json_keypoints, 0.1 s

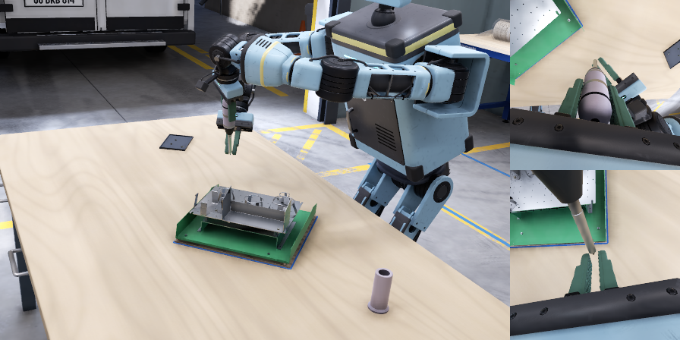R 493 -145 894, 36 51 -78, 82 -57 0, 12. L 534 -86 1037, -22 -29 -93, 1 -96 29, 36. Base. Camera 1226 1378 1546, -44 -81 -39, -89 45 6
{"right": {"points": [450.4, -206.6, 987.5, 480.1, -135.9, 893.8, 506.4, -154.1, 893.8]}, "left": {"points": [560.2, -51.0, 1148.7, 534.2, -112.4, 1045.2, 533.7, -59.1, 1028.7]}, "base": [0.0, 0.0, 0.000]}

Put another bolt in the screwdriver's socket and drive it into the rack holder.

{"right": {"points": [447.3, -209.3, 991.4, 475.8, -137.7, 897.8, 504.5, -157.7, 897.8]}, "left": {"points": [561.7, -46.9, 1156.7, 535.5, -91.4, 1047.9, 535.3, -72.3, 1042.0]}}
